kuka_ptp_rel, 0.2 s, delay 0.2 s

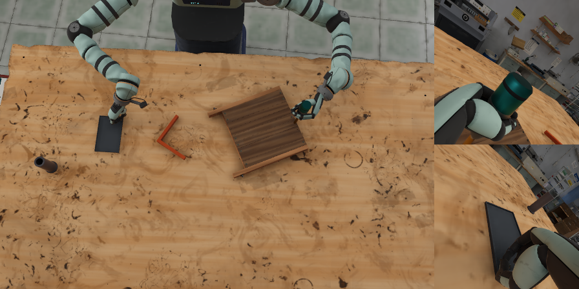R joints 75 70 -50 106 86 -119 135, 616 -321 11, 0 0 -100, 69 -73 0, 0, tips 15 34 90, 16 45 91, 6 36 58. L joints 29 74 9 95 -71 53 -151, 605 338 170, 13 -98 -18, -97 -16 16, 0, tips 12 -35 102, 20 -42 103, 4 -37 100. Torso joints 85. Base. Camera 1075 80 1466, -25 -1 -97, -5 100 1

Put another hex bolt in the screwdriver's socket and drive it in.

R: PTP_REL {A1 0.37, A2 1.66, A3 -1.55, A4 6.01, A5 3.28, A6 -3.17, A7 6.70}
L: PTP_REL {A1 -0.07, A2 -0.03, A3 0.02, A4 0.04, A5 0.00, A6 -0.03, A7 -0.01}
L: GRIP(0.5)
